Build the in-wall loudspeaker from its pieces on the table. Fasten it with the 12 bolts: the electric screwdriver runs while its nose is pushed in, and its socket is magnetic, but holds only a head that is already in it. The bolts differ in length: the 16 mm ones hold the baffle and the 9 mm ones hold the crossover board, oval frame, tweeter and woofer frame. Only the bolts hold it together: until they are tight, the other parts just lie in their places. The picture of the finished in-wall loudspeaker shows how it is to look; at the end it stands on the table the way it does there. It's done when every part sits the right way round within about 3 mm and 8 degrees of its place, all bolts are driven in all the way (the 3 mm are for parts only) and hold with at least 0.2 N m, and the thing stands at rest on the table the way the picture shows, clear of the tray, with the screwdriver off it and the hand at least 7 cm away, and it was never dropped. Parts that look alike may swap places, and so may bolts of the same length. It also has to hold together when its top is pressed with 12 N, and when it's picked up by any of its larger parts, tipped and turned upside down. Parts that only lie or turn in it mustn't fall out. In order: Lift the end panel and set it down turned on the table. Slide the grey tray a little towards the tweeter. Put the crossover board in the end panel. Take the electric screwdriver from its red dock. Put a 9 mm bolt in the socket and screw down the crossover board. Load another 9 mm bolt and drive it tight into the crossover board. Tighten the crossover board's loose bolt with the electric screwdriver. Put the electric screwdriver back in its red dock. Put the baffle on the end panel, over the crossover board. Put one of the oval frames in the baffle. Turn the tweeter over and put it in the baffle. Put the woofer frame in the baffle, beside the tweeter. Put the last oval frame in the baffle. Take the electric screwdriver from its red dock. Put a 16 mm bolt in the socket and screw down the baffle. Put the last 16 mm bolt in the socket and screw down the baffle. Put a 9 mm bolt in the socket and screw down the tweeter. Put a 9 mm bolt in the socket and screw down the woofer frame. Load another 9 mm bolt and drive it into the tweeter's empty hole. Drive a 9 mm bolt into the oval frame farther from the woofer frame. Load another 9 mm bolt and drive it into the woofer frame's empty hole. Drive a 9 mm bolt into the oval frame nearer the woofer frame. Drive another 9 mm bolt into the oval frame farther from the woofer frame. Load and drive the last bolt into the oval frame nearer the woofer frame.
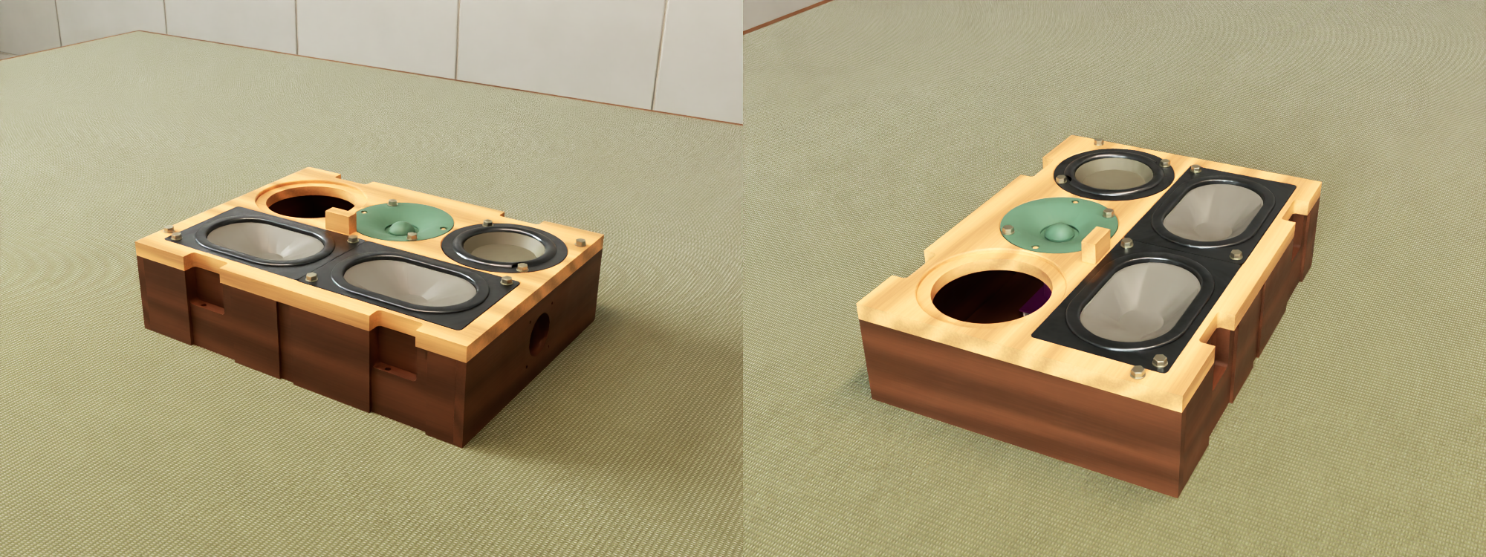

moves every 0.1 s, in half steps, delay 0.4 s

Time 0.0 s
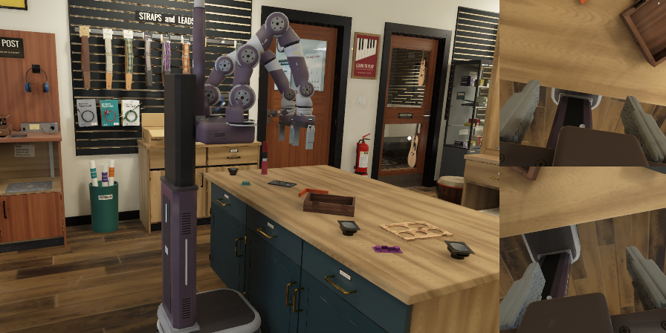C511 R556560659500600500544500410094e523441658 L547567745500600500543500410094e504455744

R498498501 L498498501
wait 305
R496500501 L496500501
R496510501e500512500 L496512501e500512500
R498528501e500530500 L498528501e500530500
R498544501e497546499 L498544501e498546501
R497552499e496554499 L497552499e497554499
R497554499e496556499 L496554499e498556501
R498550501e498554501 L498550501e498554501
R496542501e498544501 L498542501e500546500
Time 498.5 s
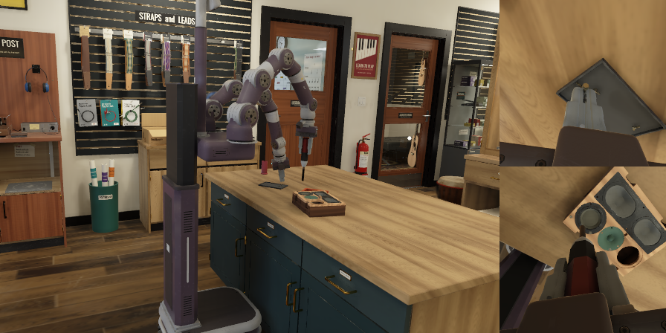C511 R568577726498600500593502464032e532470695 L549630804515596525403519488002e515511777

R499492511 L504492469487466487500
R499492511500498500500 L506490462492468484500
R499490509 L507488458494470481500
R498492507 L505490452495472479500
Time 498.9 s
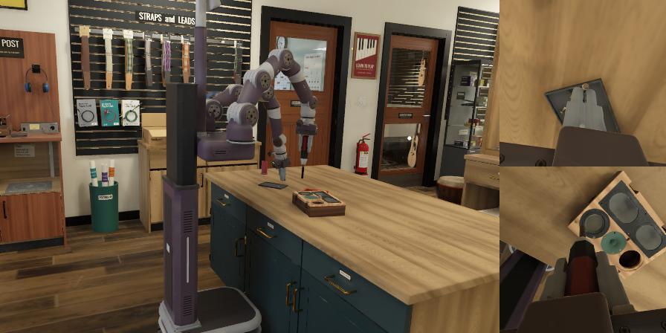C511 R568575730497600500594503465032e531471696 L550628799515598514415519452002e519506780

R498492507 L507490451494476477500
R498494507501500502500 L506492449496480476500
R498494507 L507492451496482476500
R500494506 L505494454495484479500
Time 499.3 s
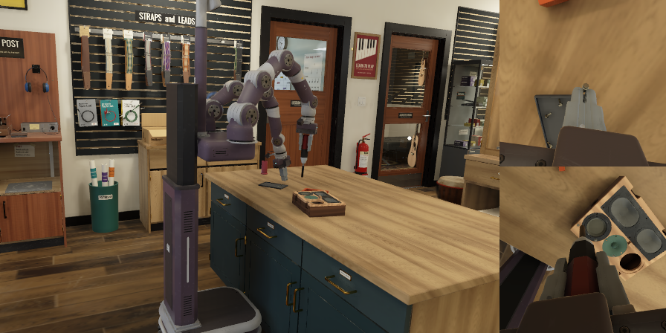C511 R569574733496600500594504466032e532471698 L552626793522597511431524432002e515506776

R499494504 L504494456491486480500
R499494504 L505494460492486482500
R499494504 L507494464494488481500
R499494504 L505494465494488481500
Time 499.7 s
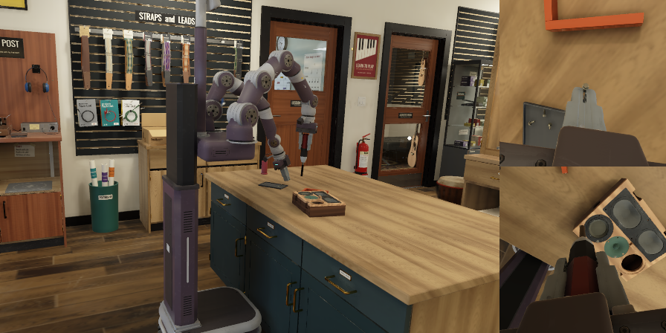C511 R569574735495600500594505466032e532472698 L555624783537592513448532421002e500511764

R499494504 L508488449487482473500e515488482
R498496507e504504505 L517480425476476462500
R498498507501498502500 L519478413468476456500e525500468
R496502501e501512502 L518482409462480456500e531510468
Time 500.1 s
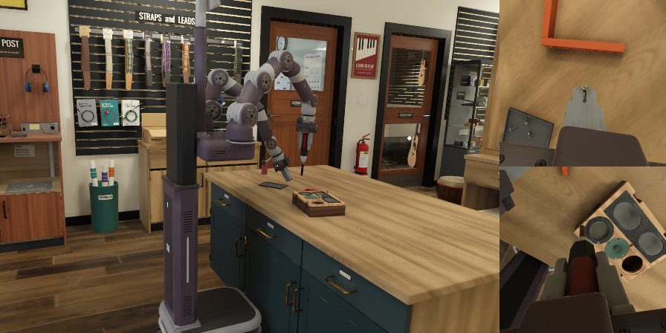C511 R569573736495600500594504466032e532472699 L557623776547588512459533415002e493513759

R501498502 L519478420463484460500e535512471
R497506499 L512486430466488467500e529522473
L512482447473494476500
R496500499 L505492460477496482500e516516486
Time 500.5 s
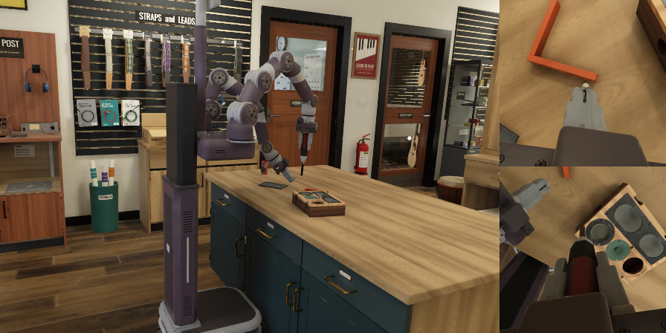C511 R569574737494600500594505466032e533472700 L560620761566574509482527405002e496512753

Re497506497 L502494476486498490500
L501496489494500496500
hold
hold
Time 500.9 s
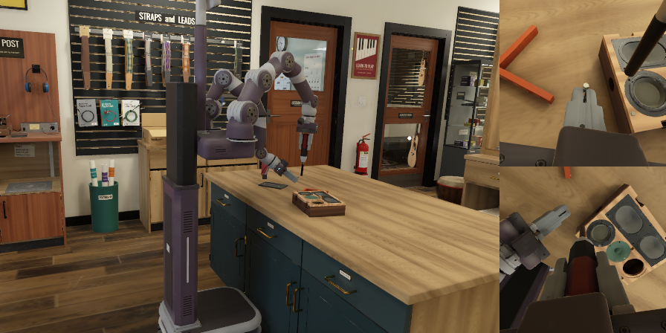C511 R569574738494600500594505467032e533473701 L563616747581558500496507400002e502514747

hold
hold
hold
hold
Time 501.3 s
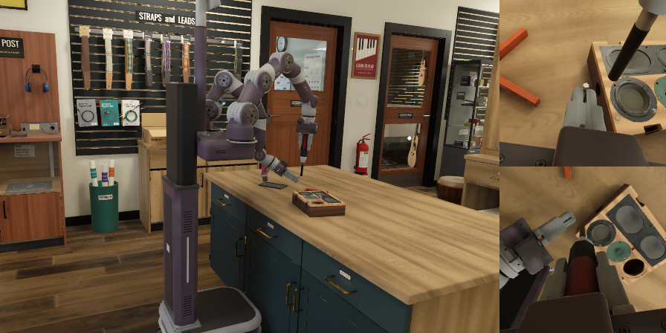C511 R569574738494600500594505467032e533473700 L564615744584555498497501400002e503516746

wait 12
R496496501499504498500
R492496509501516497500
R489498517501528497500
R486500520501536497500
R487500519501534497500
R489500517502526499500
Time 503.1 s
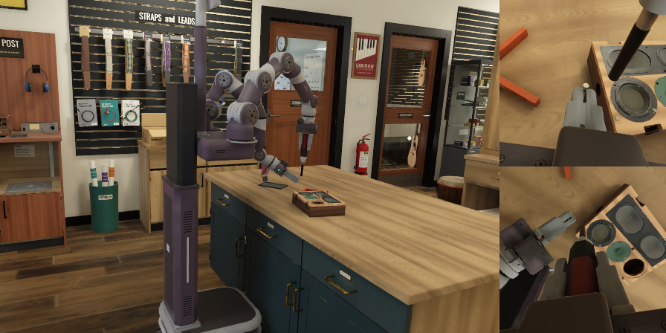C511 R569574738495600500594505466032e532473700 L564616744584555497497501400002e503516746

R492500509502518499500
R497502503 L497496499
R498502501
hold
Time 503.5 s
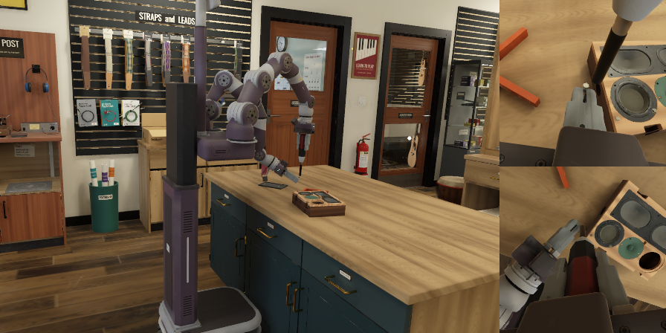C511 R567575742497600502584503446032e531474702 L564615744584555498497501400002e503516746

R497496499
hold
hold
hold
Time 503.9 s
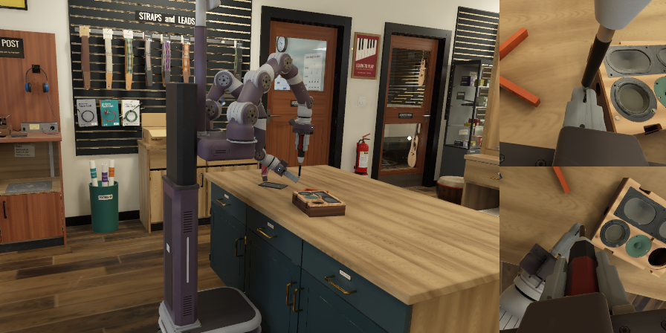C511 R566576743497600503579504439032e531474703 L564615744584555497497501400002e503516746

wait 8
R497498499
R496498499
R496500499
R497500499
R497502499
hold
hold
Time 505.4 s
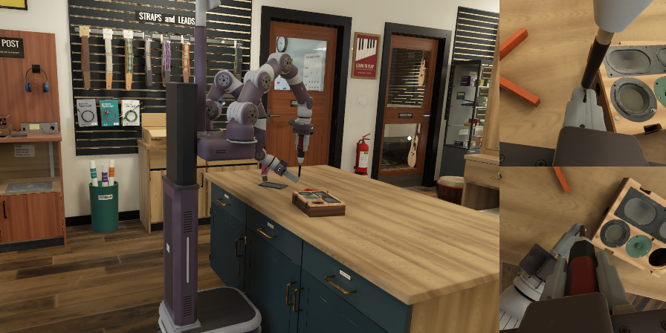C511 R566576743497600503579504439032e531474703 L564615744584555497497501400002e503516746

hold
hold
hold
hold
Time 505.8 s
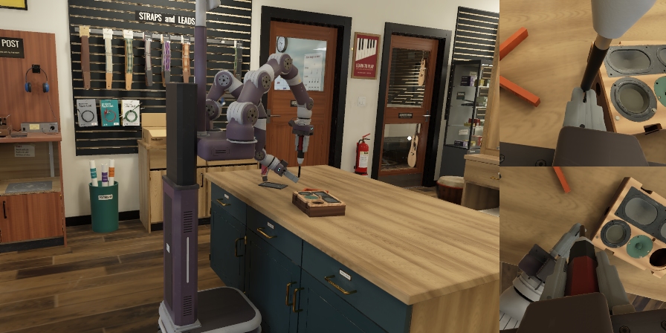C511 R566577743497600503579504439032e531475703 L564615744584555498497501400002e503516746

hold
hold
hold
hold
L499500498500500500514
L499500498500500500509
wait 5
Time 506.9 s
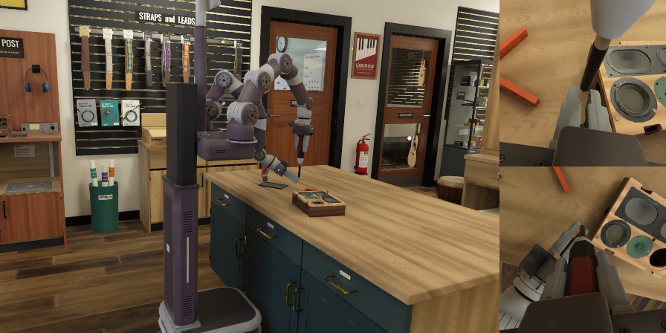C511 R566577743497600503579504439032e531475703 L564615744584555497497500400011e503516746

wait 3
R500496494500502500500 L496496499
R505492484500504500500 L487492500
R510490473499508498500 L483492506503500501503
R514494466497510499500 L484500522508498510500
R517500463497510499500 L486510541511498520497
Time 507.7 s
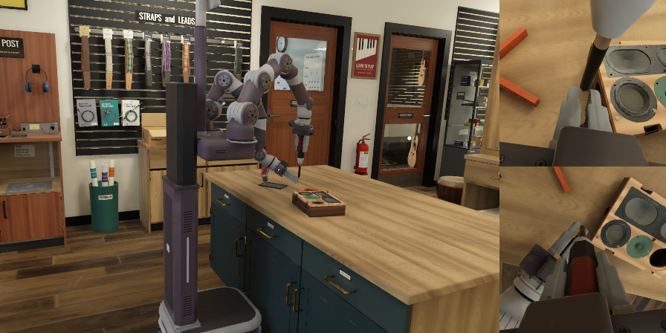C511 R566577743497600503579504439032e531475703 L564616744584555497497500400011e503516746

R519504462499510498500 L485518556515498531500
R518506460499510498500 L480524570517500538500
R519506456498512501500 L474526585518500547500
R519504451497512499500 L471528594516502554500
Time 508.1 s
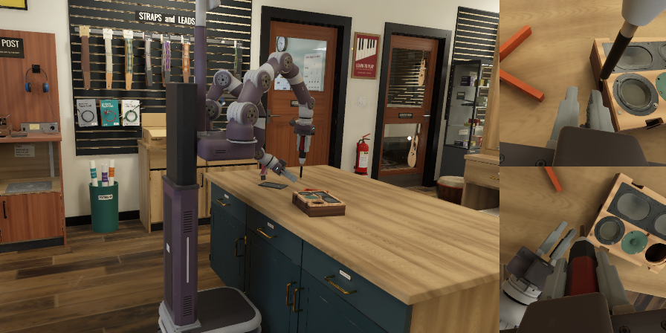C511 R567577739498600502577503436032e532473701 L561615745583556498497502400014e502514747

R521504451499514498500 L468528598511504557500
R519504456499512498500 L467524589507504552503
R514502466497510499500 L475516568503504539500
R508502474497508499500 L481512551500504530497e531500540
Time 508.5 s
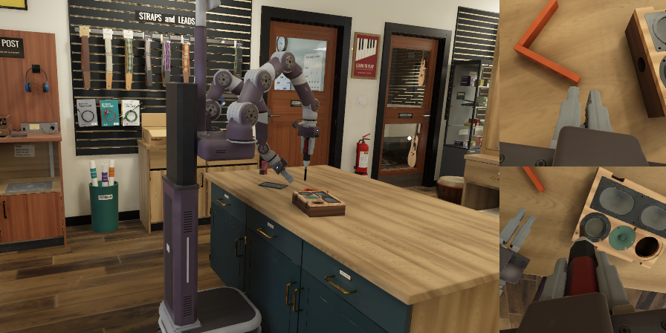C511 R572578731499600502572502430032e534473697 L558619758568573506495512401011e503509754

R507500478500506500500e510502492 L484510546498504526500e550494546
R508502480500506500500 L485512548498504524500e560492553
R506504481e504510492 L483514544498506524500e556498553
R506500485499504498500 L490508546501510521500e543500546
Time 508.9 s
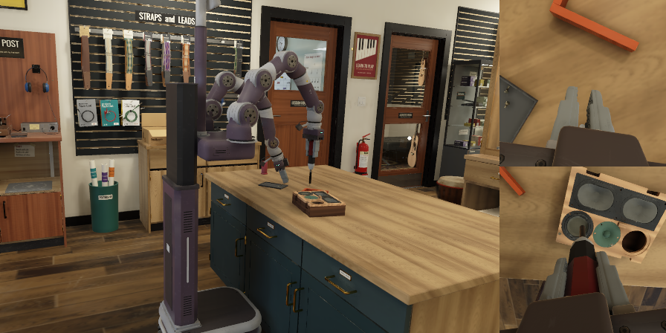C511 R577580721500600501565501424032e536473693 L552625779535593510486516402014e506507765

R502504487e502512495 L485512543501512521500
R504500488500504500500 L490508544502512518503
R501508485500504500500 L487514542503516522500
R506508485499504498500 L487514555505526528497
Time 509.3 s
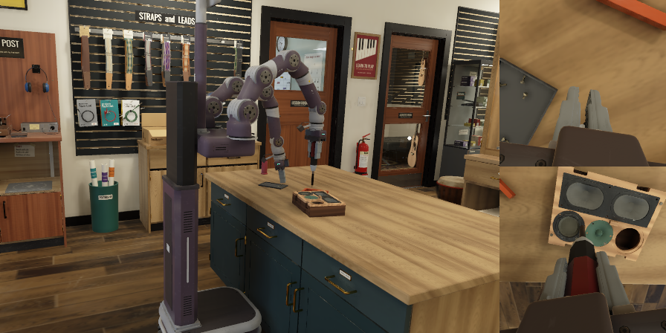C511 R579581717500600501561501421032e539472692 L549628787518598507480511403011e518505775

R503520484498504501500 L482522563507532533500
R503518490 L483520561508532531497
R500516494500502500500 L486514551507526525500
R499512496 L489508536504520518500
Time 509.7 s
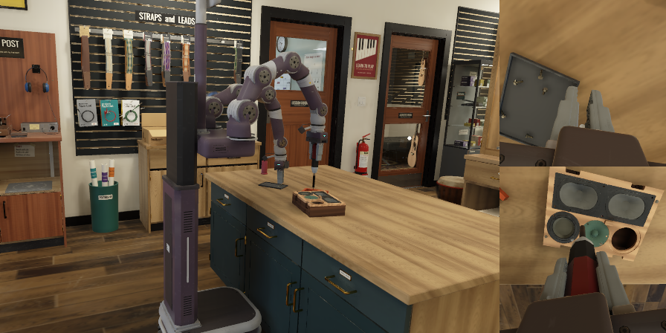C511 R580583715500600500559500419032e539474690 L546631797503600507469508405014e520509781

R497508497 L493504522502514512500
R497502499 L497500510
hold
L500498500
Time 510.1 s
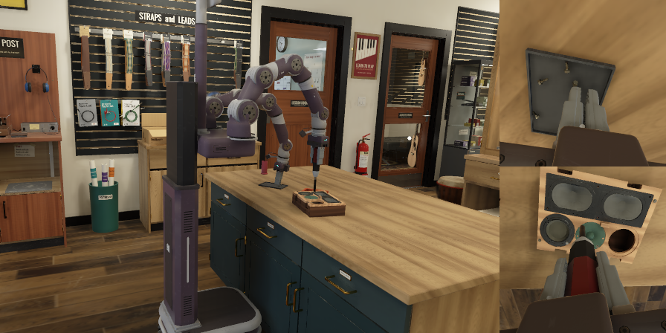C511 R581587713500600500558500418032e542476690 L543635808485598512450503413007e521519785

hold
hold
hold
hold
